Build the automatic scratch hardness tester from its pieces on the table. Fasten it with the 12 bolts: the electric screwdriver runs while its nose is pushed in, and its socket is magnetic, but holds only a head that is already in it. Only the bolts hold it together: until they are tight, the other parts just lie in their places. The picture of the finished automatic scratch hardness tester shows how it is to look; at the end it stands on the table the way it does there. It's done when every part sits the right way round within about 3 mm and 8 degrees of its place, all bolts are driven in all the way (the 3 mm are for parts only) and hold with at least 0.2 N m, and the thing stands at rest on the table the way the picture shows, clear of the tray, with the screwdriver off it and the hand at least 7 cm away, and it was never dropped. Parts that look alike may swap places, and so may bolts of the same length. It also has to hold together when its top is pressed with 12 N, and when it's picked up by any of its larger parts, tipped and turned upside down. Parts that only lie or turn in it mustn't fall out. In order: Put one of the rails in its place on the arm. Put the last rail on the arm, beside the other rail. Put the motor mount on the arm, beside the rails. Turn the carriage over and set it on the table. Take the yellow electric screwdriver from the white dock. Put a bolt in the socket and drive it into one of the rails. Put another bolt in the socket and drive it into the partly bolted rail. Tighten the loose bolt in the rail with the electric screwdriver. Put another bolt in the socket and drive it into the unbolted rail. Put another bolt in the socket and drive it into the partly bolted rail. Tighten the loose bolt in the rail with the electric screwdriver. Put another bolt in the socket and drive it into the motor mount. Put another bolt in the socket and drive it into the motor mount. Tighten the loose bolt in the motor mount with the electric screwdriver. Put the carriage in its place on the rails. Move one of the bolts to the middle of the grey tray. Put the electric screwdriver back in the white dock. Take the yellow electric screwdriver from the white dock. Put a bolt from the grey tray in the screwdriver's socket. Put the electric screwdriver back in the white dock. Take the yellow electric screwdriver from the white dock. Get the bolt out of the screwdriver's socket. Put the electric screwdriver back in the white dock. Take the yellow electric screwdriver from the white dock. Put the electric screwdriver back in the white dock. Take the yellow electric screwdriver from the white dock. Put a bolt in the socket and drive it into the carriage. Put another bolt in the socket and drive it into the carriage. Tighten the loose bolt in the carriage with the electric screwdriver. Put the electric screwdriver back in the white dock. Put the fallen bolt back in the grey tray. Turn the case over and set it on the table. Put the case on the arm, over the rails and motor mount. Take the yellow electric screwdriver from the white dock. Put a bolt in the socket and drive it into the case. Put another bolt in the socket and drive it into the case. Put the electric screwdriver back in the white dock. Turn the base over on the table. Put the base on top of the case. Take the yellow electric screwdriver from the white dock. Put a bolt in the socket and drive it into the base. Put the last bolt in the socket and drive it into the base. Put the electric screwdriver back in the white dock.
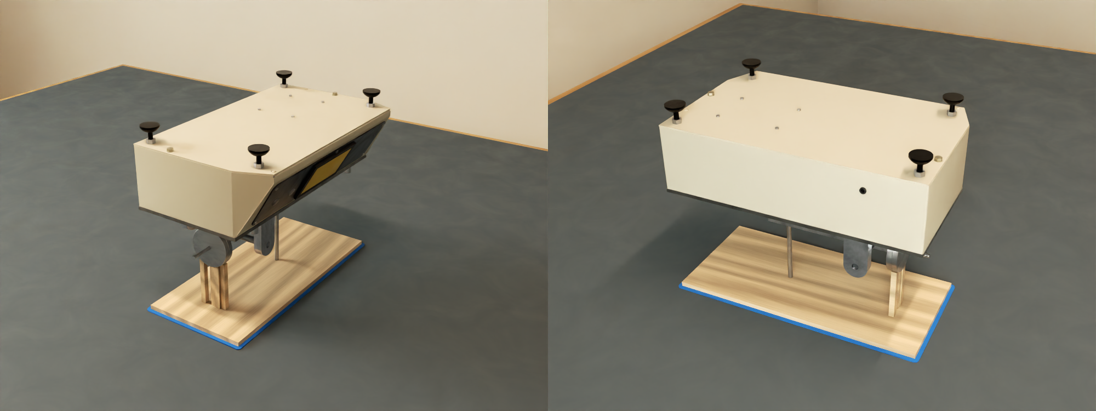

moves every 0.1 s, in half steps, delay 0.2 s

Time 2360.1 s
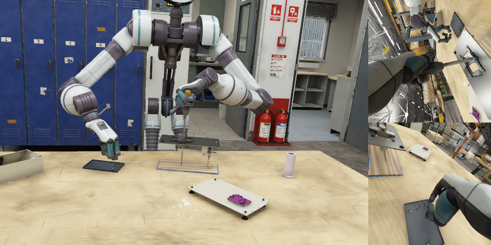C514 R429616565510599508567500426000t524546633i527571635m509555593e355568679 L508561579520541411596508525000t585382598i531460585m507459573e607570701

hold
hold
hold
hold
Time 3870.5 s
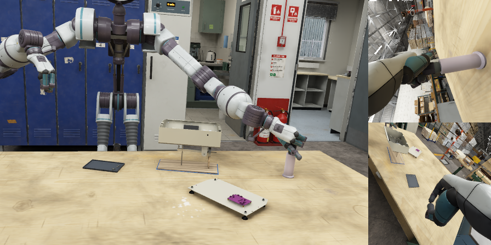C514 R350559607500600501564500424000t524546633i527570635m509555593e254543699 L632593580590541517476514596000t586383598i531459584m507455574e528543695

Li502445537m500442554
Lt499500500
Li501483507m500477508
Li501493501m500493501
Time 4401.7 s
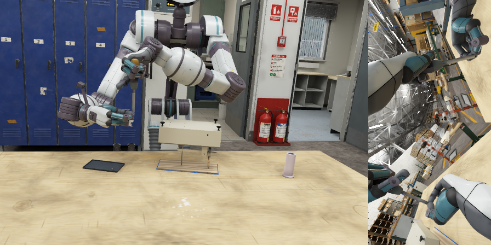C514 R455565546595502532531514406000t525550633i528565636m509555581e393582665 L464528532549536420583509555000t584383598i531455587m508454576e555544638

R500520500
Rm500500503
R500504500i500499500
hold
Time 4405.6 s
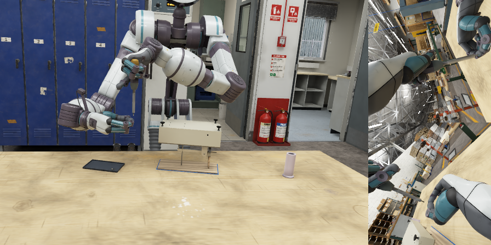C514 R455571545595503532531514406000t525550633i528564635m509555587e394583666 L464528532549535420583509555000t584383598i531455586m508454576e555544638

hold
hold
hold
hold
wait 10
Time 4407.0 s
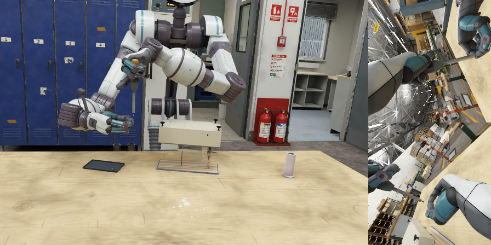C514 R455571545595503532531514406000t525550633i528564635m509555587e394583666 L464528532549535420583509555000t584383598i531455586m508454576e555544638

hold
hold
hold
hold
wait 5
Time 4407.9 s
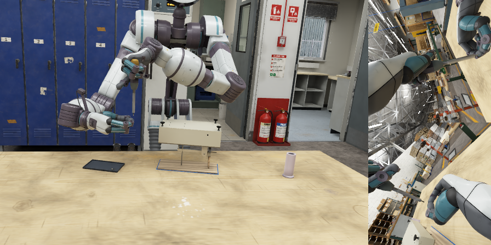C514 R455571545595503532531514406000t525550633i528564635m509555587e394583666 L464528532549535420583509555000t584383598i531455586m508454576e555544638

hold
hold
hold
hold
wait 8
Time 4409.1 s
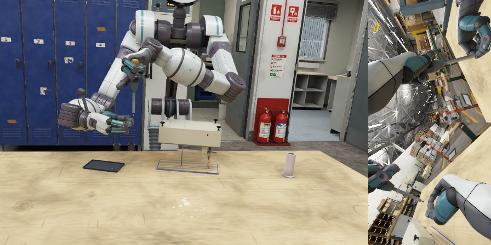C514 R455571545595503532531514406000t525550633i528564635m509555587e394583666 L464528532549535420583509555000t584383598i531455586m508454576e555544638

hold
hold
hold
hold
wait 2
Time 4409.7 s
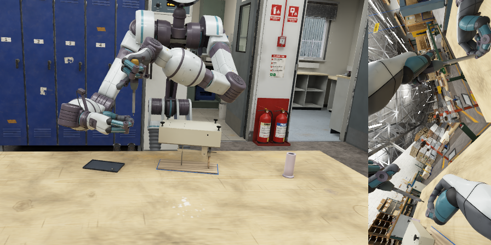C514 R455571545595503532531514406000t525550633i528564635m509555587e394583666 L464528532549535420583509555000t584383598i531455586m508454576e555544638

hold
hold
hold
hold
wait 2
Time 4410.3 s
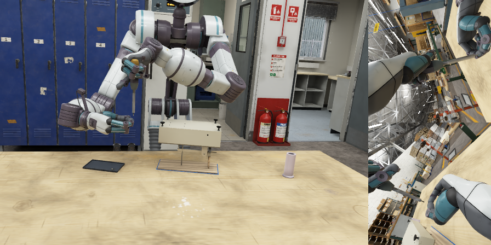C514 R455571545595503532531514406000t525550633i528564635m509555587e394583666 L464528532549535420583509555000t584383598i531455586m508454576e555544638

hold
hold
hold
hold
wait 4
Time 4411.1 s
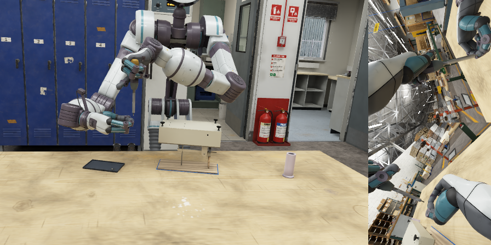C514 R455571545595503532531514406000t525550633i528564635m509555587e394583666 L464528532549535420583509555000t584383598i531455586m508454576e555544638

hold
hold
hold
hold
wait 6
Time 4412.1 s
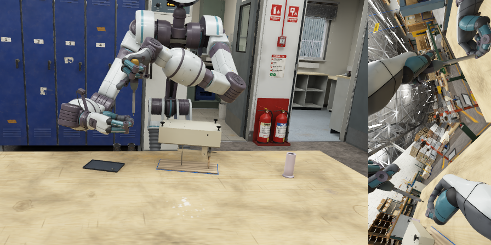C514 R455571545595503532531514406000t525550633i528564635m509555587e394583666 L464528532549535420583509555000t584383598i531455586m508454576e555544638

hold
hold
hold
hold
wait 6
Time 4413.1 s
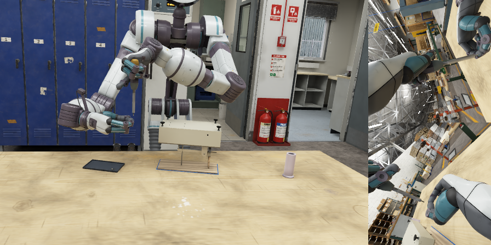C514 R455571545595503532531514406000t525550633i528564635m509555587e394583666 L464528532549535420583509555000t584383598i531455586m508454576e555544638

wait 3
R498504502500500502500i500500499 L501500504
R491510505496498510500t500499499i500502500m500500502 L506500513
R483522507492498521500t499497500i499505501m500499504 L514500527500502500500
R472532511486496536500t499496500i499506501m500499505 L523502542
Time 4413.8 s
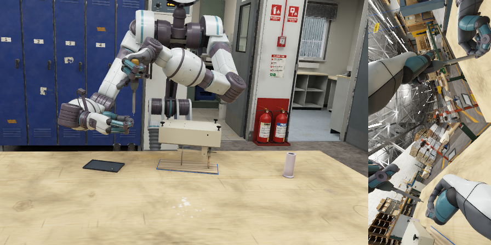C514 R454572546595504532531514406000t525550633i528564635m509555587e394583666 L464528532549535420583509555000t584383598i531455586m508454576e555545638

R465544516482494548500 L531506554502504500500
R460552520481494554500t500498500m499501502 L538508563m500497495e555518525
R460558522479494555500 L541508568502502500500
R461560524476494557500 L543508570500502500500
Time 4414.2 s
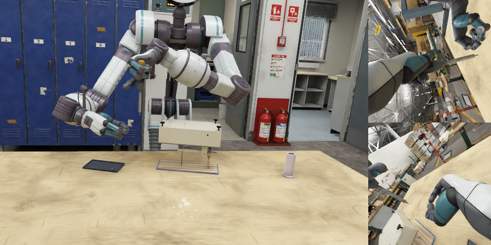C514 R448581548589533533530512406000t524546633i527570636m509554592e386580667 L470529542547535419585509552000t584383598i531455586m508454576e562548642

R461560524476494557500 L543508568500502500500
R462560522476494557500 L543508568502504500500
R460562522474494557500 L543508570e557516536
R460562524474494557500 L545510570502502500500
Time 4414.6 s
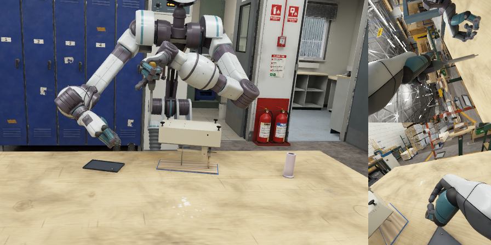C514 R438595553566570527530509405000t524546633i527571636m508555592e373575672 L478531556544535417586509550000t584383598i531455586m508454575e574553648

R461560526475494555500 L543510568
R467556525475494551500 L538508561502502500500
R474546520479494543500 L530504550
R482534513485496530500 L523502534500500500500
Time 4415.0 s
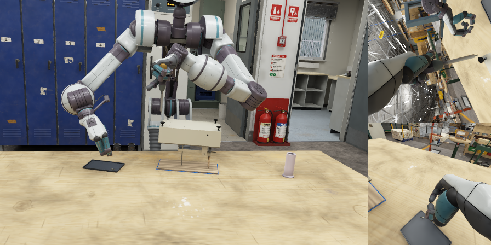C514 R428609557531594514531503405000t524546633i527571636m508555592e364572679 L487533571542535416588508548000t584383598i531455586m508454575e586556657

R488522508491498517500 L513502518
R495510503495500507500
hold
hold
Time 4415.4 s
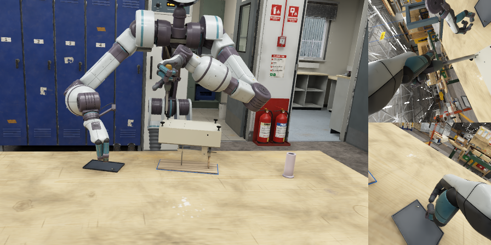C514 R424616559512599504533500406000t524546633i527571636m508555592e360571684 L491534577541535416588509547000t584383598i531455586m508454575e592558662

hold
hold
hold
hold
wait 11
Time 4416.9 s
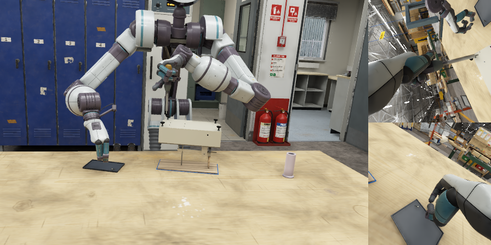C514 R424616559512599504533500406000t524546633i527571636m508555592e360571684 L491534577542535416588508547000t584383598i531455586m508454575e592558662

hold
hold
hold
hold
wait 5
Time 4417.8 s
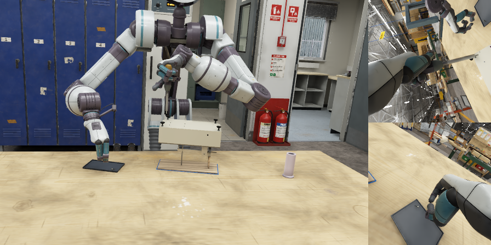C514 R424616559512599504533500406000t524546633i527571636m508555592e360571684 L491534577542535416588508547000t584383598i531455586m508454575e592558662

hold
hold
hold
hold
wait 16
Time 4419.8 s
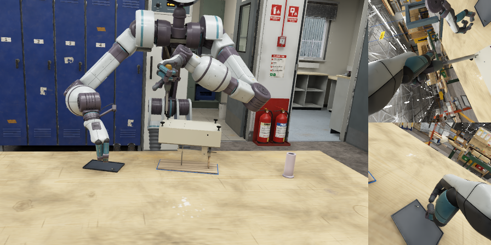C514 R424616559512599504533500406000t524546633i527571636m508555592e360571684 L491534577542535416588508547000t584383598i531455586m508454575e592558662

hold
L500500502
L500506502e506498499
L502514502
R500500500 L502522502
L502526502
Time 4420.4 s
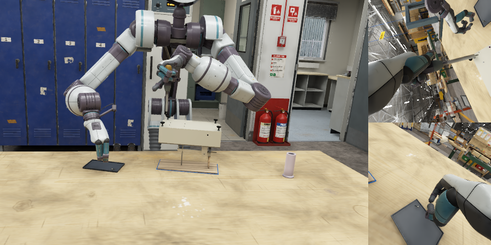C514 R424616559512599504533500406000t524546633i527571636m508555592e360571684 L491535577542535416588508547000t584383598i531455586m508454575e592558662

L500526502
L500518502
L500508502
L500502500
